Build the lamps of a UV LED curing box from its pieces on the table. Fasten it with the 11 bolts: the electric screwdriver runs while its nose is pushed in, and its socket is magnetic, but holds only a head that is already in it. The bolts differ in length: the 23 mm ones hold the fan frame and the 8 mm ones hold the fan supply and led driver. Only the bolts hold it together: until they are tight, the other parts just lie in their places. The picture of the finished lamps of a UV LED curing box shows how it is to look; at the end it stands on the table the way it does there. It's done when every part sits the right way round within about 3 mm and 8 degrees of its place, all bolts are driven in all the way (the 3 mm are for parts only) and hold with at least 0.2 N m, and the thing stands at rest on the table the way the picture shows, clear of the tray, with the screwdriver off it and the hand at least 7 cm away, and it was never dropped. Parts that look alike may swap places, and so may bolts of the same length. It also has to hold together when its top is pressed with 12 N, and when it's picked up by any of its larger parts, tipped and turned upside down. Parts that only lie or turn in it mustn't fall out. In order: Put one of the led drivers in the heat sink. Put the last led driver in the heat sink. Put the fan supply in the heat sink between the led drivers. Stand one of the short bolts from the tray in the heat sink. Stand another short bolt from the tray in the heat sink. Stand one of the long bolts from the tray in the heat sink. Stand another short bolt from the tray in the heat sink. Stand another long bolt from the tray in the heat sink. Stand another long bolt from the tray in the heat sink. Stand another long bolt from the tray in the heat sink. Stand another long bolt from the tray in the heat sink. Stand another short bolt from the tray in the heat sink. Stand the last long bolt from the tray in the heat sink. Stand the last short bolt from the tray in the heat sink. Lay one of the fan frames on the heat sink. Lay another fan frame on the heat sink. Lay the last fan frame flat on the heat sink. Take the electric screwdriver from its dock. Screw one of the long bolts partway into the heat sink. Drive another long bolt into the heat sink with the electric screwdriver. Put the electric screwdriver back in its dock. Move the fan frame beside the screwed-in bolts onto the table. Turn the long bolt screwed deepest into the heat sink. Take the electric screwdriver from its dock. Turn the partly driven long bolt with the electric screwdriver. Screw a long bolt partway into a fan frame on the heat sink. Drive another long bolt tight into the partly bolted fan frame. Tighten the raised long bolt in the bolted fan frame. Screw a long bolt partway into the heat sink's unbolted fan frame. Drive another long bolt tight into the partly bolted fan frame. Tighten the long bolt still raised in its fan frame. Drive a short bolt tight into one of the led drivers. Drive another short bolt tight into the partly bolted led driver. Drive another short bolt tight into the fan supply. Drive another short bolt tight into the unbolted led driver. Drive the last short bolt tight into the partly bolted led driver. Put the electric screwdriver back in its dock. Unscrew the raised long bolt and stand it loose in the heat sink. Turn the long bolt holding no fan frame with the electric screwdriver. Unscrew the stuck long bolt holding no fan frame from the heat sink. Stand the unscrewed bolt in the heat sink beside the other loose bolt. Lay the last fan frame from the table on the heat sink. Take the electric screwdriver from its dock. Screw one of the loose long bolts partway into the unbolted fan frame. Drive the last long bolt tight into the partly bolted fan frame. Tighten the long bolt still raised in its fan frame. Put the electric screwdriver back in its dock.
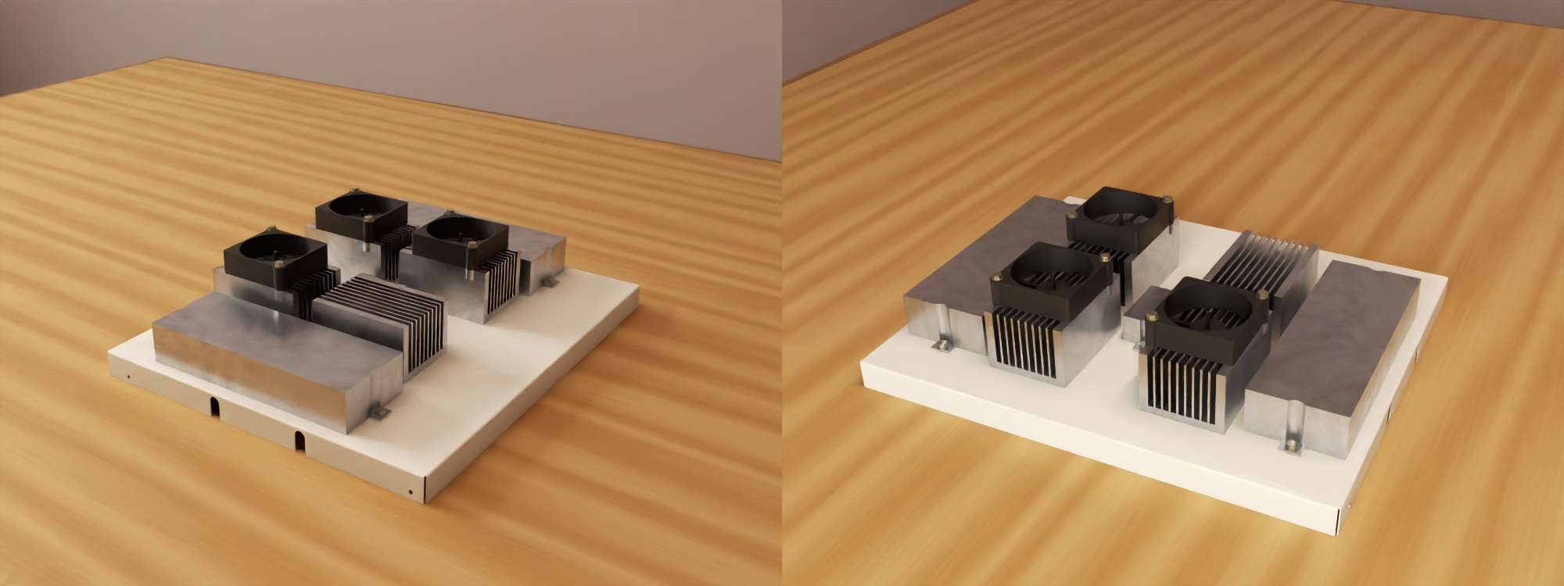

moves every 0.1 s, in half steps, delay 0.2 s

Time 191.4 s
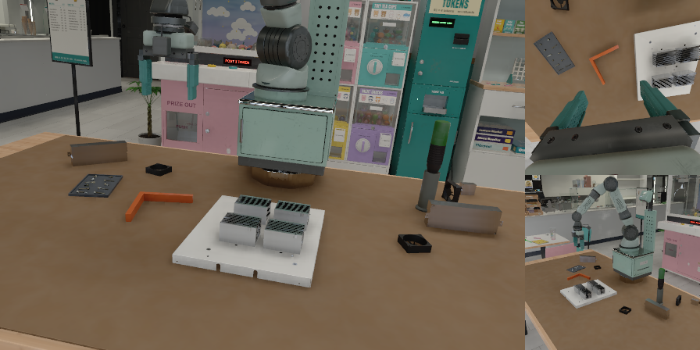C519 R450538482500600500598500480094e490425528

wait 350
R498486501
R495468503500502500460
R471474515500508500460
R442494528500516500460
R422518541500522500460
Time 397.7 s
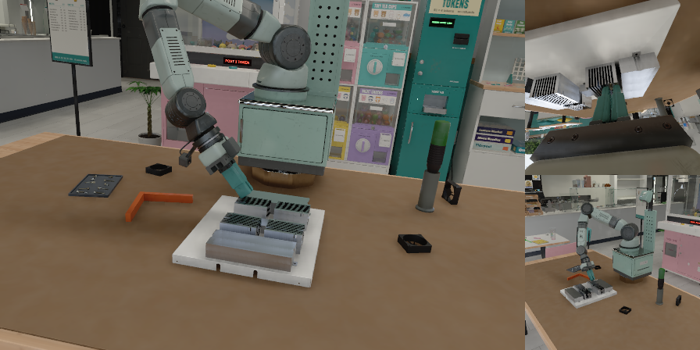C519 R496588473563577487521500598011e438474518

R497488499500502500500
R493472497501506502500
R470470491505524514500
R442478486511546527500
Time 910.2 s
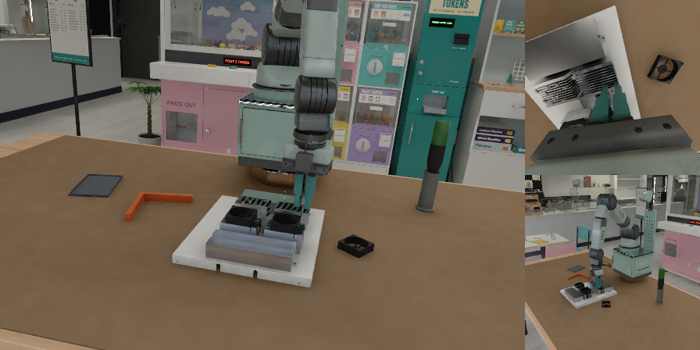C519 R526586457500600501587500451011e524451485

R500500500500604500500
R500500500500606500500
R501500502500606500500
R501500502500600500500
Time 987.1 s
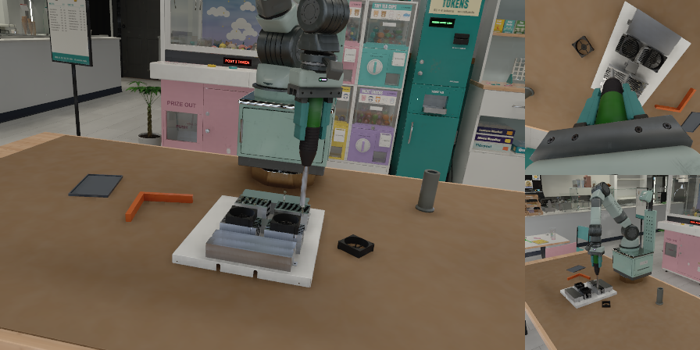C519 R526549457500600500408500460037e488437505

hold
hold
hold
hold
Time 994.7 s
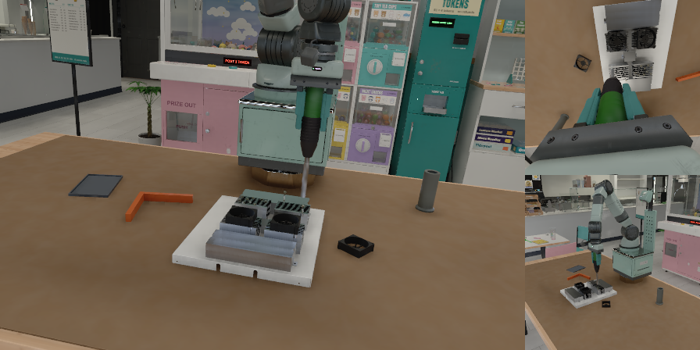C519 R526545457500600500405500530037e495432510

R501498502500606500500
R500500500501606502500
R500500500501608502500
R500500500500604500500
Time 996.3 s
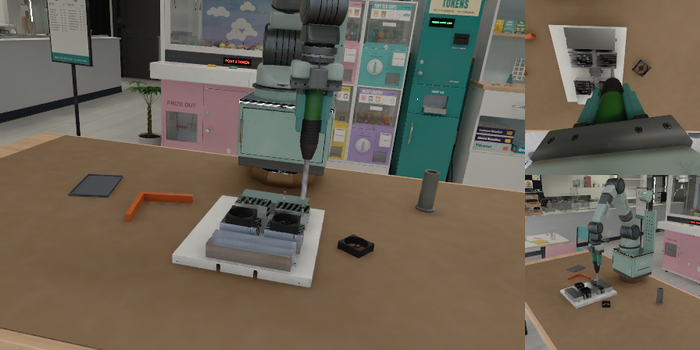C519 R526546457500600500598500481037e518428513

R500500500500606500500
R500500500500604500500
R501500497500604500500
R502498499500604500500
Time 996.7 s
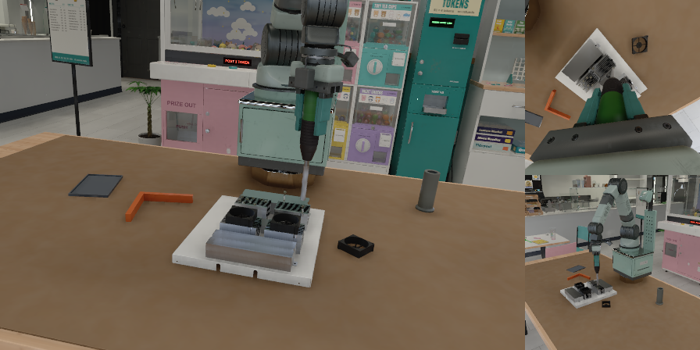C519 R526547457500600500558500419037e523429513

R500498500500606500500
R500498500500594500500
R500500500500580500500
R500500500500560500500
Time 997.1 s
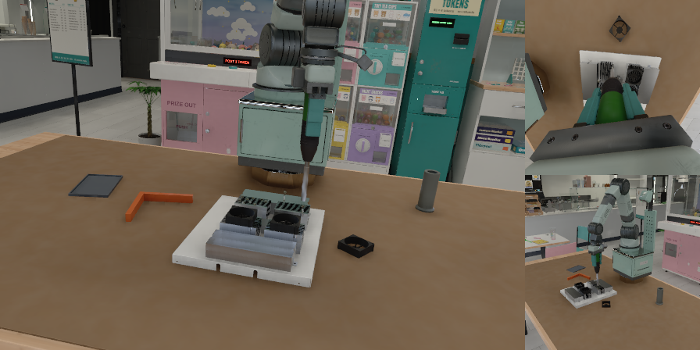C519 R526547457500600500488500401037e527429513

R498498501500544500500
R500498500500526500500
hold
R500498500501502502500
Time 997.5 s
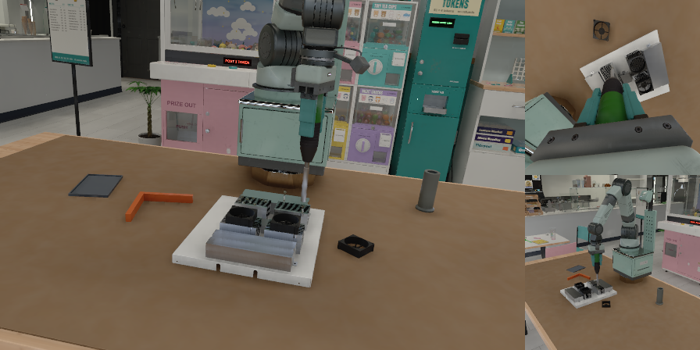C519 R526547457501600500450500414037e530429513

hold
R500496500500500500500
hold
R500498500
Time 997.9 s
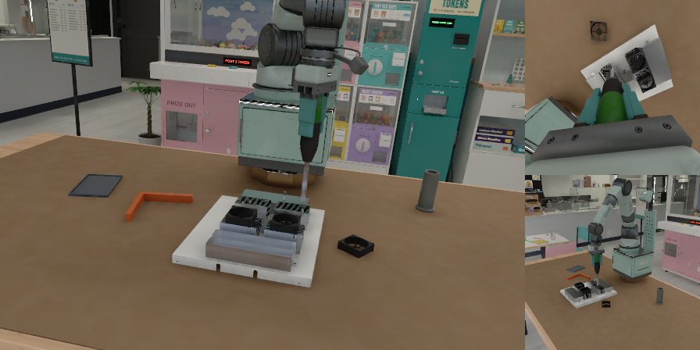C519 R526547457500600500448500415037e530430513

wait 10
R500500500
R499504498
R499508498
R499508498
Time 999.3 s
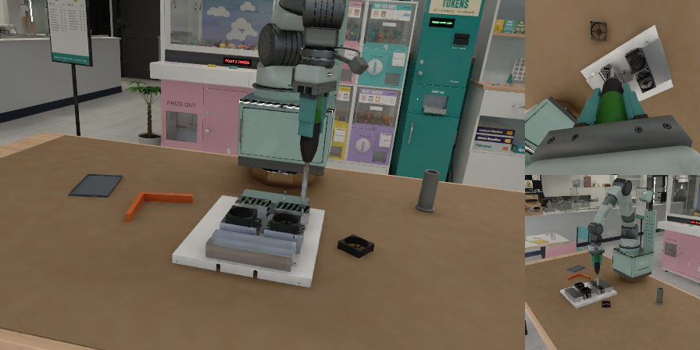C519 R526547457500600500448500415037e530430513

R500508500
R500508500
R502506499
R500496500
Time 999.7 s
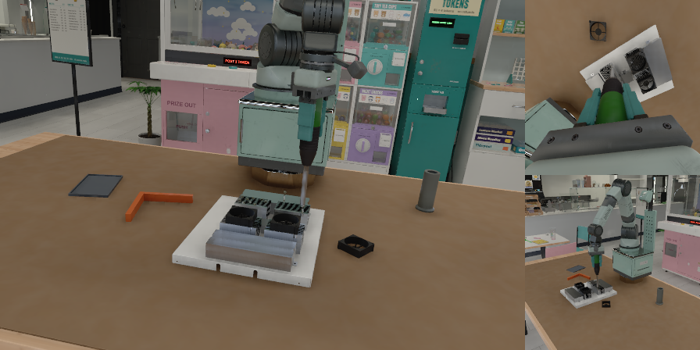C519 R526549457500600500448500415037e530431511

hold
hold
R500500500
hold
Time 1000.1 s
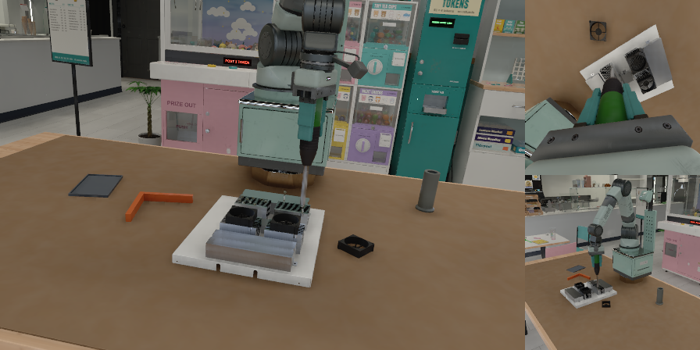C519 R526549457500600500448500415037e530430512

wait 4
R500500500
R502500499
hold
R503500498
hold
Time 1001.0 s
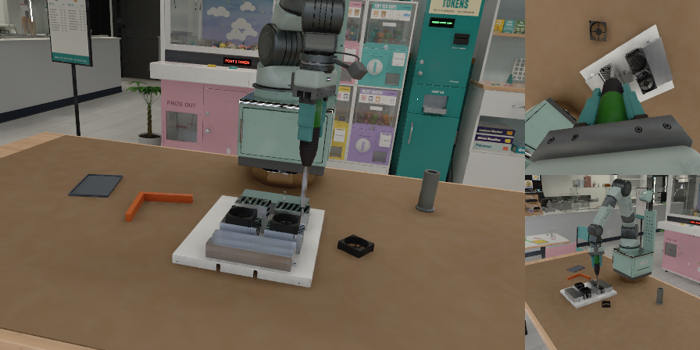C519 R526549457500600500448500415037e531431511

hold
R500498500
hold
R498498501
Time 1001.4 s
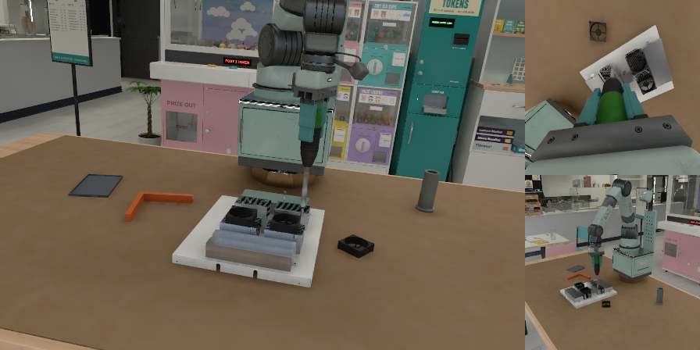C519 R526549456500600500448500415037e531431511

hold
R498500501
hold
hold
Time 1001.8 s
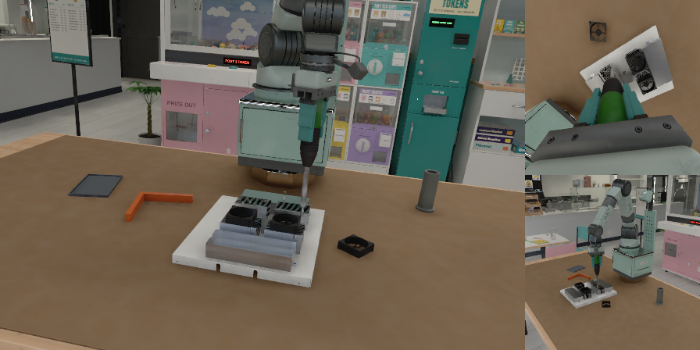C519 R526549456500600500448500415037e530431511

hold
hold
hold
hold
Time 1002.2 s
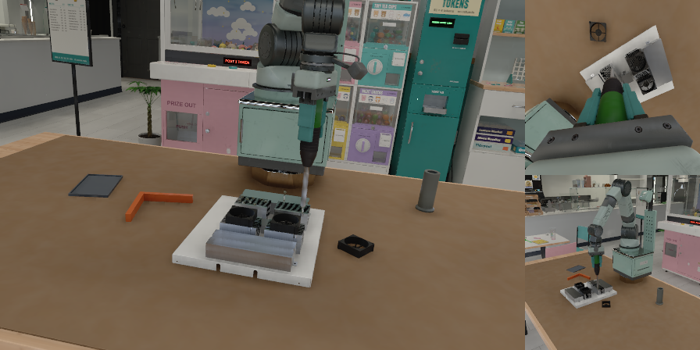C519 R526549456500600500448500415037e530431511

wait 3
R500498500500496500500
R500500500500490500500
R500500500500484500500
R500500500500480500500
R500500500500474500500
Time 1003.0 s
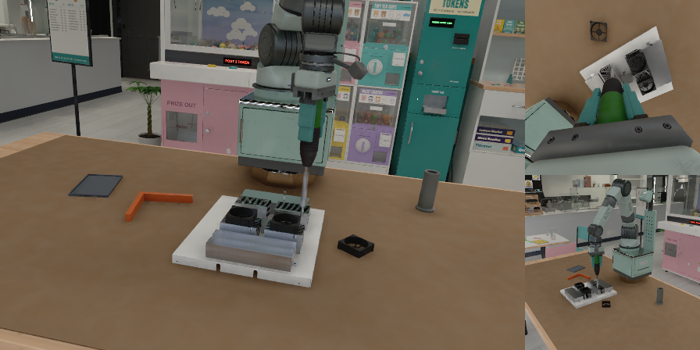C519 R526549456501600500452500412037e530430511

R498500501500468500500
R498500501500464500500
R500500500500464500500
R500500500500464500500
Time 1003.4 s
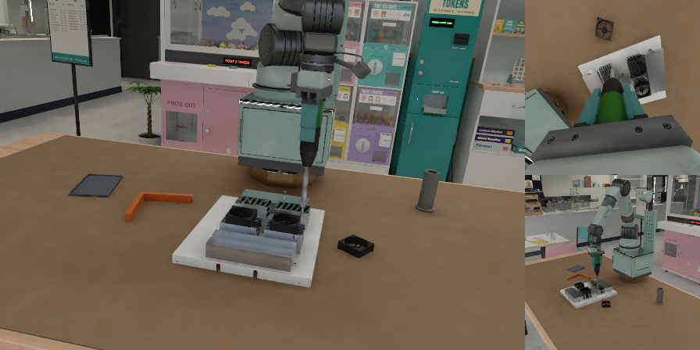C519 R526549457501600500471500404037e528430511

R500500500499462503500
R500498500500464500500
R498500501500466500500
R500500500500464500500
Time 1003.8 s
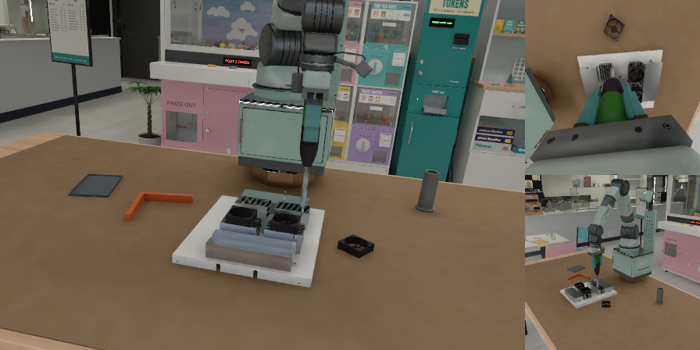C519 R526549457500600500497500400037e526430511

R500498500500464500500
R500498500501464502500
R500500500500464500500
R500500500500464500500
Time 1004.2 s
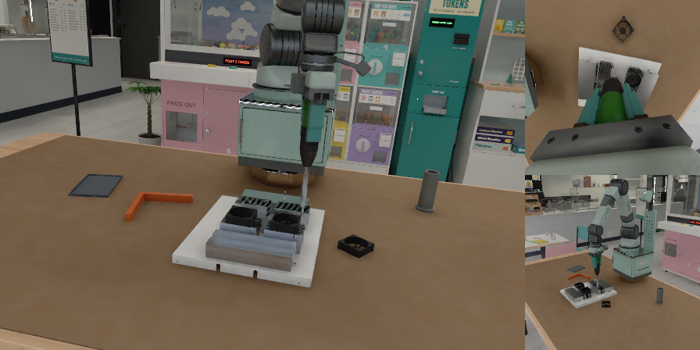C519 R526549457501600500522500402037e524430511

R498498501500464500500
R500496500500464500500
R500498500501464502500
R500500500501468502500
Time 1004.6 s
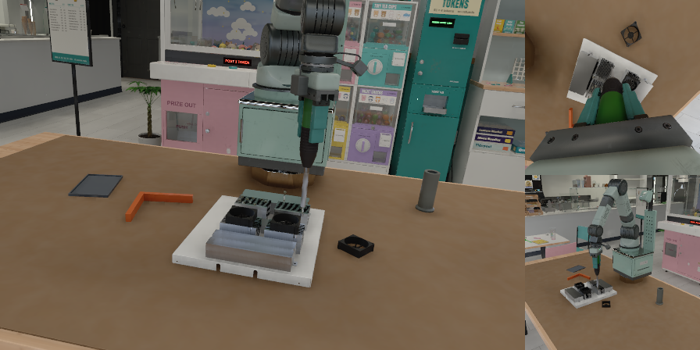C519 R526550457501600499547499412037e522430511

R498502501500472500500
R497502499500480500500
R500502500501484502500
R500500500501490502500
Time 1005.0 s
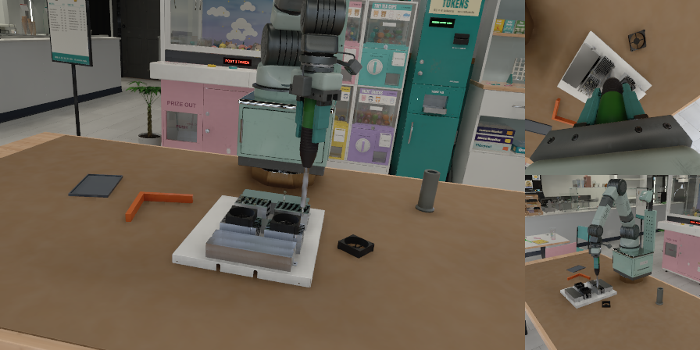C519 R526550457501600500565499424037e521430510

hold
hold
hold
hold
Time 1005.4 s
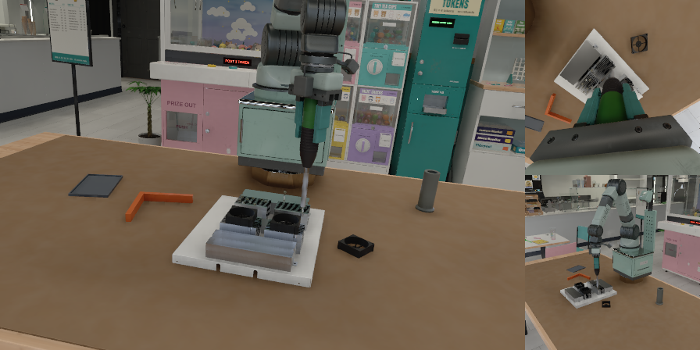C519 R526550457501600500569500428037e521430510

hold
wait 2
Re512502499
R500500500500498500500
R500500500500488500500
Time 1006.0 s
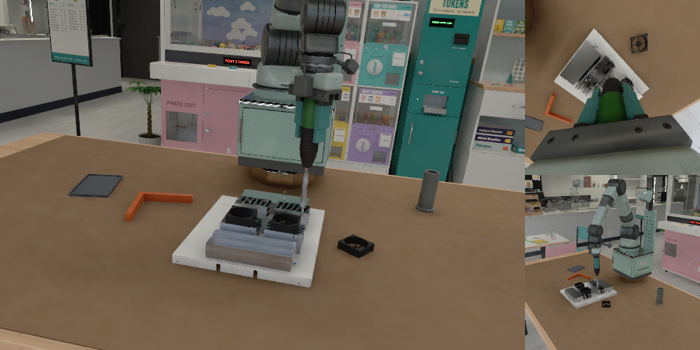C519 R526550457501600500569499428037e521430510

R500498500500472500500
R500498500500454500500
R500500500500438500500
R500500500500420500500
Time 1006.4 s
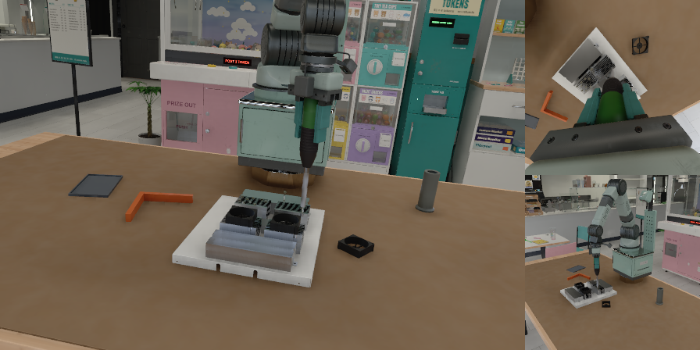C519 R526550457501600500578499437037e521430510

R500500500500410500500
R498500501500404500500
R497498499500404500500
R500500500500404500500
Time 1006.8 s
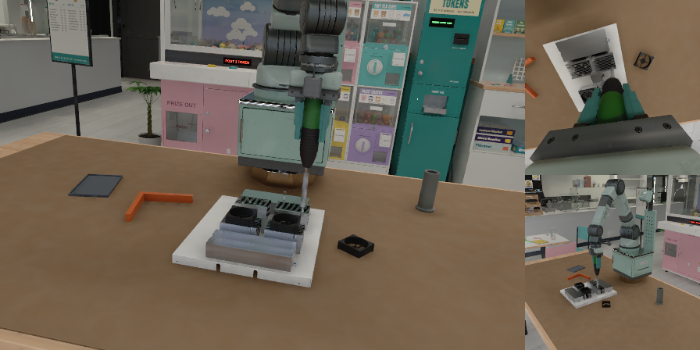C519 R526550457501600500600499491037e516430510

R500500500501404502500
R500500500501404502500
R497500499500402500500
R498500501500402500500
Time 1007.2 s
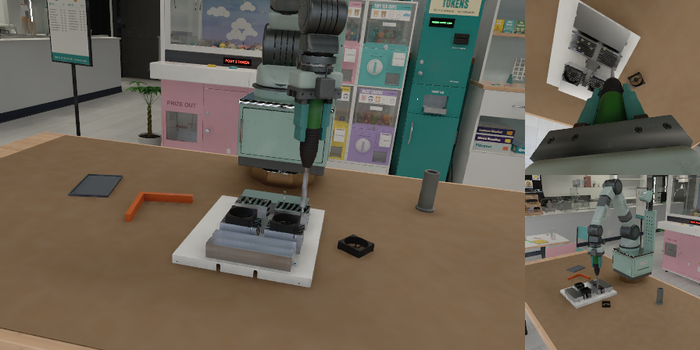C519 R526550457500600500582500557037e511430509

R500500500501402502500
R500500500499400503500
R498498501500402500500
R498498501500402500500
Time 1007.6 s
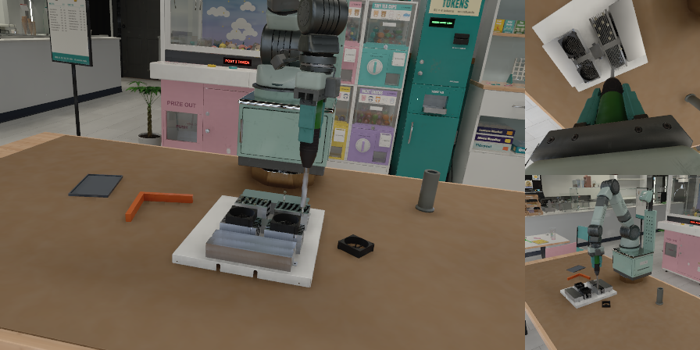C519 R526550456500600500527500596037e506431508

R500500500501404502500
R500500500501404502500
R498500501501404502500
R498500501501402502500
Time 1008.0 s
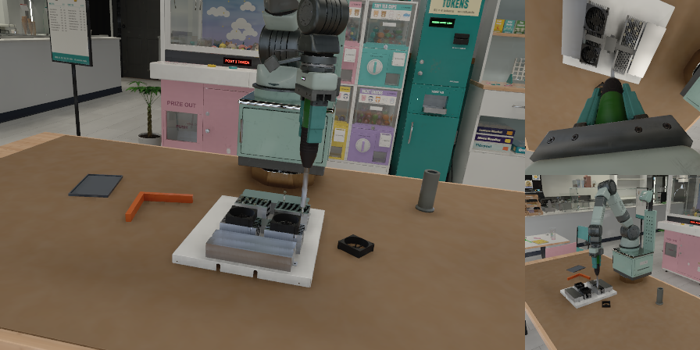C519 R526550456500600500458500591037e500433507

R498498501501406502500
R498500501501418502500
R498500501501430502500
R498500501501446502500
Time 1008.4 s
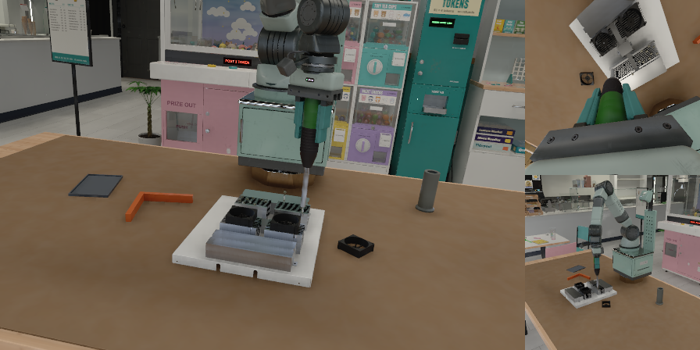C519 R526550456500600500411500545037e494435506

R498500501501464502500
R498498501501482502500
hold
R498500501
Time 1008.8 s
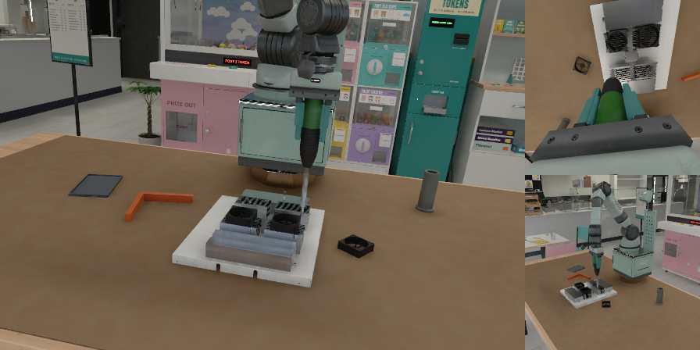C519 R526550456500600500401500512037e491436506

hold
hold
hold
hold
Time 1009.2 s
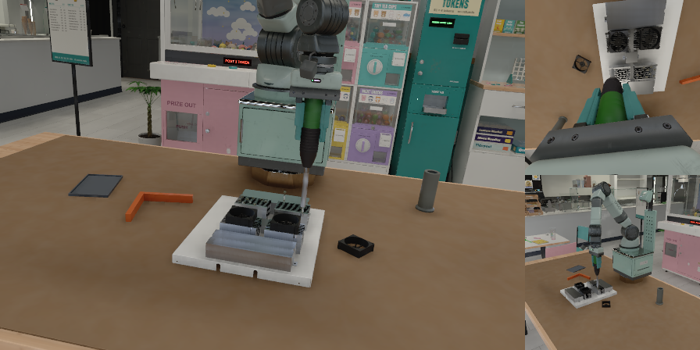C519 R526550456501600500401501511037e491436506

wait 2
R498498501
R498490501
R500484500
R500480500
R502484499
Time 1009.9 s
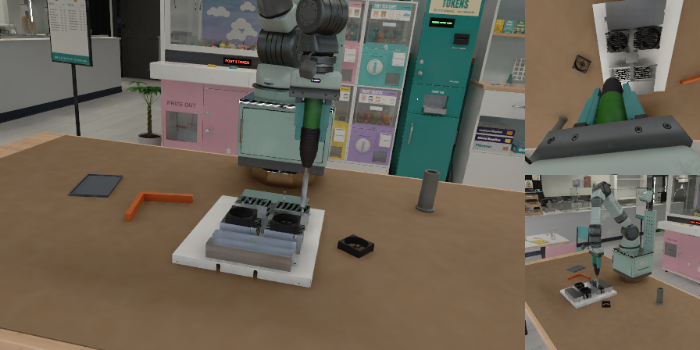C519 R526549457500600500401500511037e491435506

R500482500
R500482500
R499482498
R500484500
